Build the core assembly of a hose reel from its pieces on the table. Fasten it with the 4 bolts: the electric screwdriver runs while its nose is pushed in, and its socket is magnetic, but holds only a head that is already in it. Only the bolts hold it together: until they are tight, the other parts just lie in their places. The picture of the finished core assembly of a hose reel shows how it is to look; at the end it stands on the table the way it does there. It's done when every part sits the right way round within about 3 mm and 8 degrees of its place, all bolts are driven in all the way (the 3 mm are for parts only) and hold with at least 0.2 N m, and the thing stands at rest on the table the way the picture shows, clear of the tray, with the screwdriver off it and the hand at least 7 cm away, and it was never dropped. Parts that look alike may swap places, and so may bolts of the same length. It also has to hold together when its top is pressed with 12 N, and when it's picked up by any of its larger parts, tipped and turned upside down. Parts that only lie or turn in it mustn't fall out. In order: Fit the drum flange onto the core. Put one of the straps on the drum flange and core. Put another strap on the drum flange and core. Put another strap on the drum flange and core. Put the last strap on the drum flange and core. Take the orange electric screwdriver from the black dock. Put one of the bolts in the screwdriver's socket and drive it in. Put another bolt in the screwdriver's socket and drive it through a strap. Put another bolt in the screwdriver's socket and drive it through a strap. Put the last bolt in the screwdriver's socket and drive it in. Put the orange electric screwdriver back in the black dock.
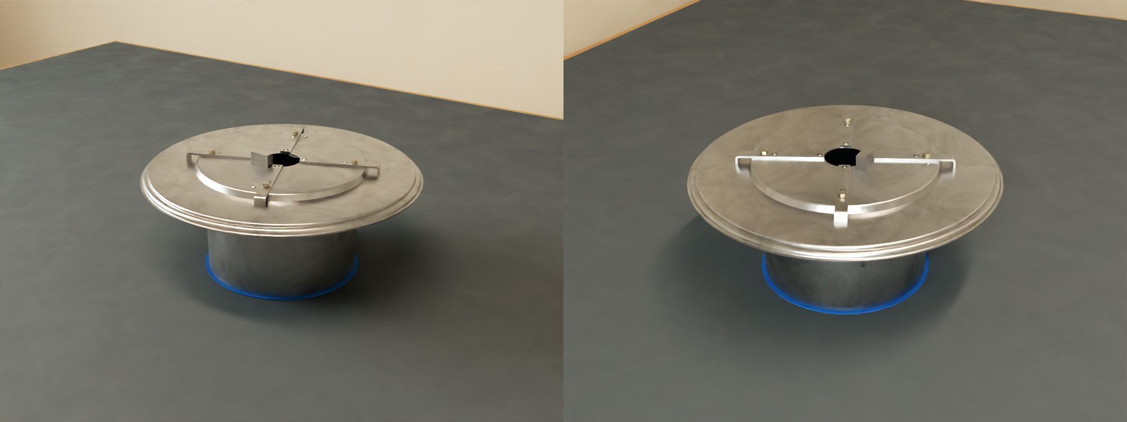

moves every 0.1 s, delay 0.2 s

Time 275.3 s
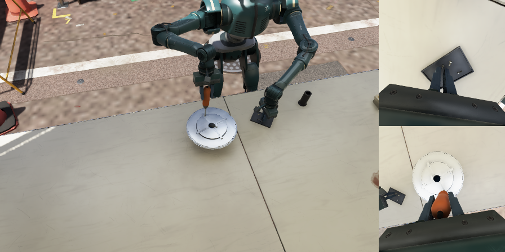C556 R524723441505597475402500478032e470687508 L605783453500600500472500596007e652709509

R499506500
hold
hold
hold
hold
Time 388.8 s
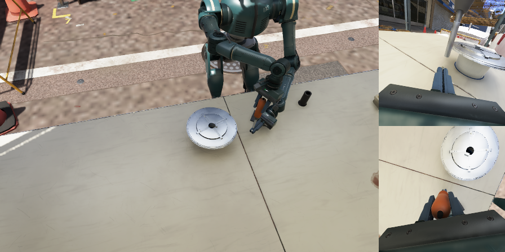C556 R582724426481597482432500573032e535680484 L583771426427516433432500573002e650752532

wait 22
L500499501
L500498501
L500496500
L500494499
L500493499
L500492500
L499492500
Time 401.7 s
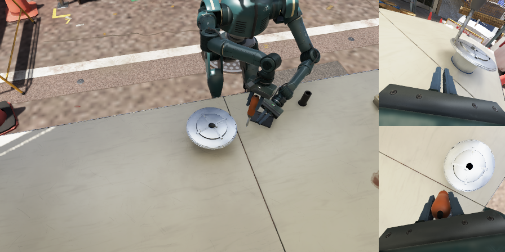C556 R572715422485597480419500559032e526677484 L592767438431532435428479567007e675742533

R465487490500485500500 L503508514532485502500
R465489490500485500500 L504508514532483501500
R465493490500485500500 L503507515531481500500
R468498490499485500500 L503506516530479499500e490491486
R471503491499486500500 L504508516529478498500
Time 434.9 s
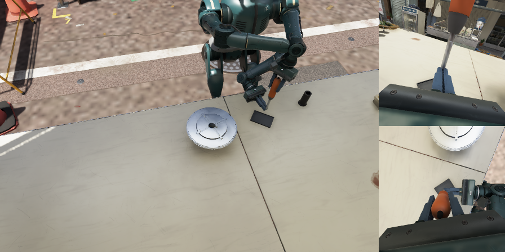C556 R604723456481597482432500573032e542674486 L605763456546516413412500453002e635704507

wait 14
L500500500500500500515
L500501500500500500508
hold
hold
hold
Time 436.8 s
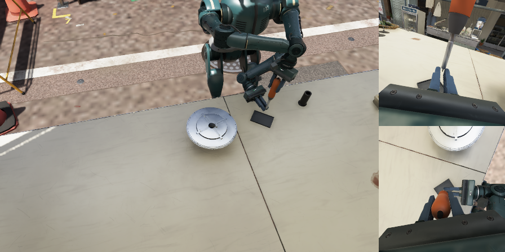C556 R603724456481597483432500573032e542674486 L605764456546516413412500453009e635704507

L499500501
L499500502
L498500503
L497501505
L496503507
L496504508
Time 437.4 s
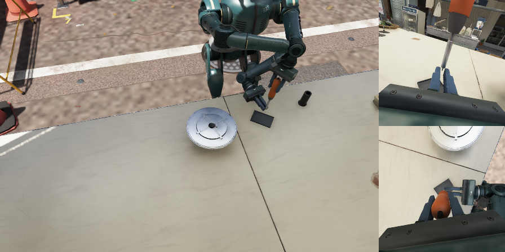C556 R603724456481597483432500573032e542674486 L604764457546516413412500453009e634704508

L497504507
L497504505
L497503504
L498502503
hold
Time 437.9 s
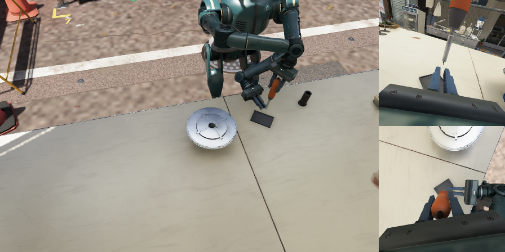C556 R603724456481597483432500573032e542674486 L603766461546516413412500453009e633706508

hold
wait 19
R496498499500498500500 L499499504
R490496497500496500500 L498497509500500501500
R483494494501492499500 L502495516502500505500
R477493492501488499500 L509492521503500510500
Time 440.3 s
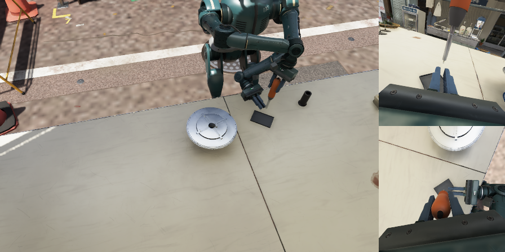C556 R603724456481597483431500573032e541674486 L602766462546516413412500453009e632707508

R470492490501484499500 L519489523505499517500
R465491488501482500500 L528487523506499523500
R463491486501481500500 L536485523508497527500e566477508
R465492487501480499500e461500504 L539484522509496528500
R464492487501480499500 L542484521511494529500e579479528
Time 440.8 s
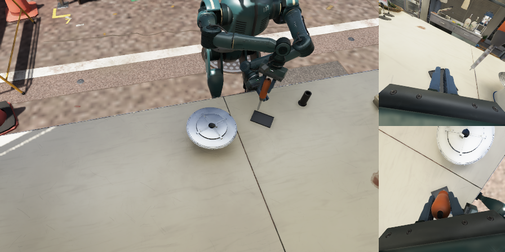C556 R589720451487597480416500554032e525673485 L609762472541532415414483452009e648701508

R462491487501480500500e463505508 L543486522512493528500
R462487486499480500500 L544482521512492528500e578480552
R462491487499480500500e466507510 L543485522513491527500
R463488486499481500500 L543482520513489525500
R463493488500481501500 L543486522515488524500e551493576
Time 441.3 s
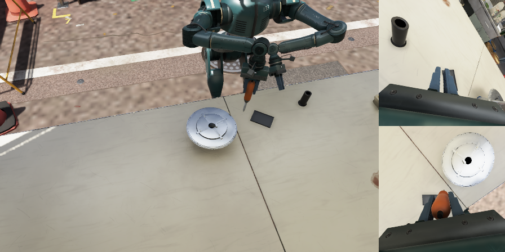C556 R570717444495597478402500521032e505674488 L631754484524565428437454437009e688691524

R465491487498482500500 L543483522516487523500
R469495489498483500500 L541483525517486523500
R476499492499487501500 L541483525518485521500
R485502494499491500500 L542482524518485519500
R492506497499495500500 L543481524520484518500
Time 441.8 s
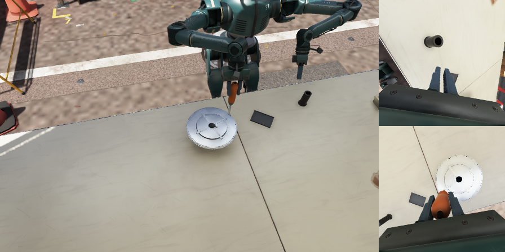C556 R551712437503597475401500487032e490676494 L653745496503588453475455414009e713687563

R497508499 L543481523521484517500
R500507500 L539482521520486515500
R500504500 L532486519518488511500
L524489515514491507500
L517492509510494504500
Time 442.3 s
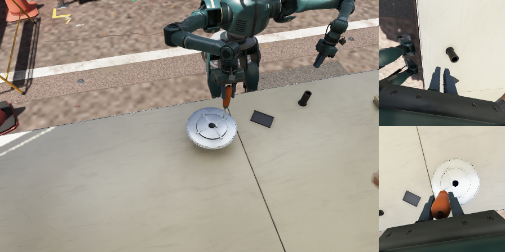C556 R547716435505597474402500478032e487678495 L674735508481597482511484402009e717690585

L509496505505497502500
hold
hold
hold
hold
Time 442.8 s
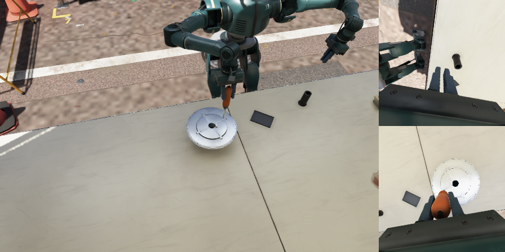C556 R547716435505597474402500478032e486679495 L682731512474596494522500402009e717690587

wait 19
R500500501
R500502501
R500503501
R500504501
R500505501
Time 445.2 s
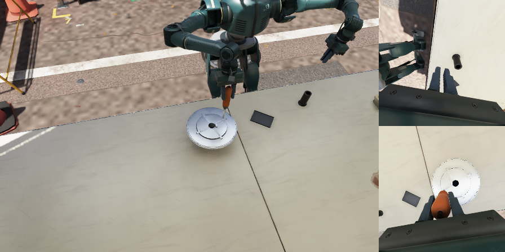C556 R547717436505597474402500478032e486679495 L682731512474597494522500402009e717690587

R499506501
R499505500
R500503500
R500502500
R500502500
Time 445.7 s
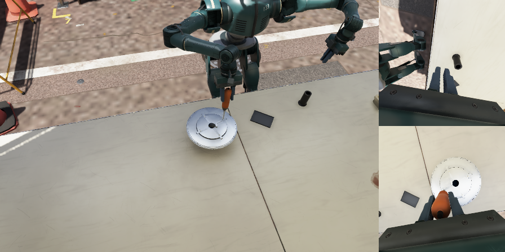C556 R546720436505597474402500478032e485680496 L682731512474597494522500402009e717690587

R500502500
hold
R500500501
hold
hold
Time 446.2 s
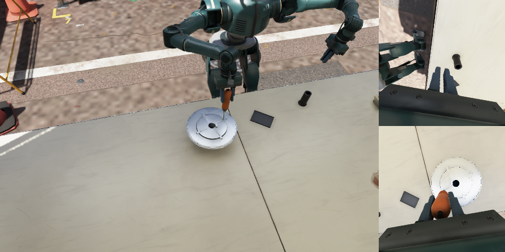C556 R547721436505597474402500478032e485681495 L682731512474597494522500402009e717690587

hold
hold
hold
hold
hold
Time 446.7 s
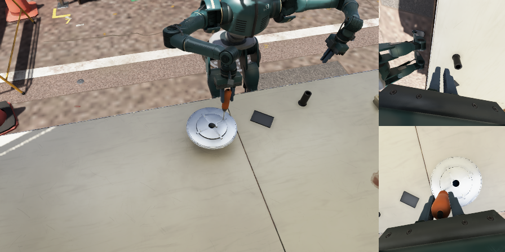C556 R547721436505597474402500478032e485681496 L682731512474597494522500402009e717690587

hold
R500500500
R500501500
R500502500
R500503500
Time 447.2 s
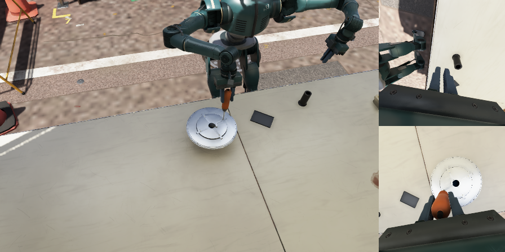C556 R547722436505597474402500478032e485681495 L682731512474597494522500402009e717690587

R500504500
R500505500
R500506500
hold
R500505499
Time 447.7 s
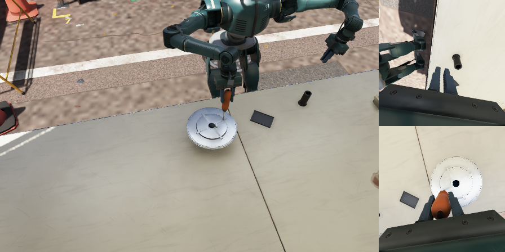C556 R547722436505596474402499478032e485681495 L682731512474597494522500402009e717690587

R500505499
hold
R500505500
R500506500
hold
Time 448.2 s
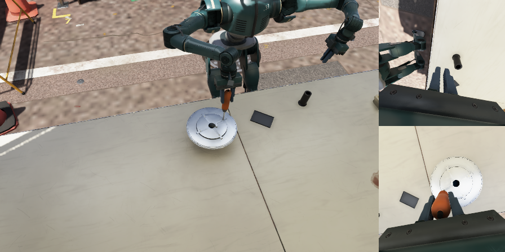C556 R547723436505597474402499478032e485681495 L682731512474597494522500402009e717690587

hold
hold
hold
R499506499
hold
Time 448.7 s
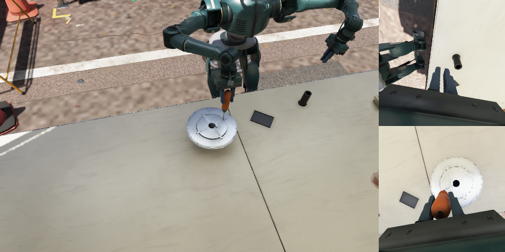C556 R547723436505596474402499478032e485681495 L682731512474597494522500402009e717690587

hold
R500505500
hold
hold
R500506499
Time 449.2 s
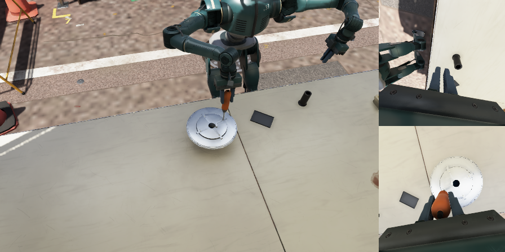C556 R547723436505596474402499478032e485682495 L682731512474597494522500402009e717690587

hold
hold
R500506500
hold
hold
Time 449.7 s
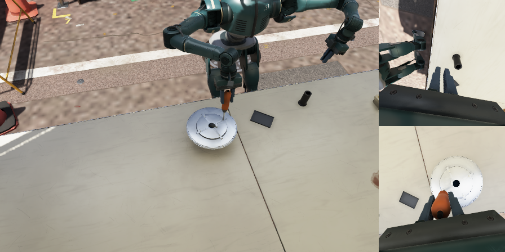C556 R547723436505597474402499478032e485682495 L682731512474597494522500402009e717690587

hold
R500506499
hold
R500506500
hold
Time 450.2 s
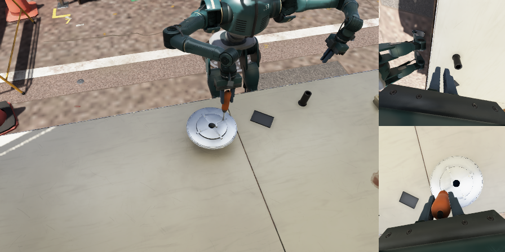C556 R547724436505597474402499478032e485682495 L682731512474597494522500402009e717690587

hold
hold
hold
hold
hold
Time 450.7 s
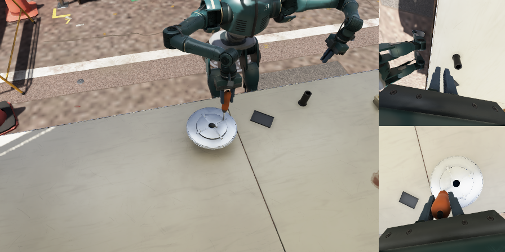C556 R547724436505596474402499478032e485682495 L682731512474597494522500402009e717690587

hold
hold
hold
hold
hold
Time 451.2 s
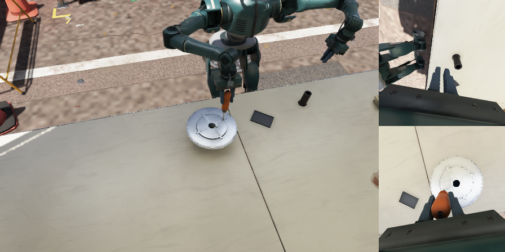C556 R547724436505596474402499478032e485682495 L682731512474597494522500402009e717690587

hold
R500504500
R500503499
R500501499
R500498500
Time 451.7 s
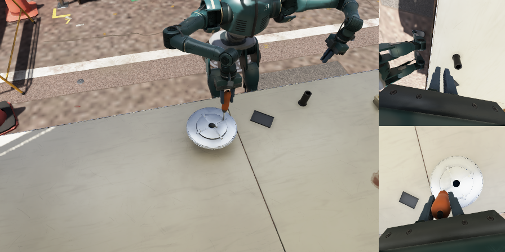C556 R547724436505596474402499478032e485682495 L682731512474597494522500402009e717690587

R500495500
R500492500
R500488500
R500486501
R501488500
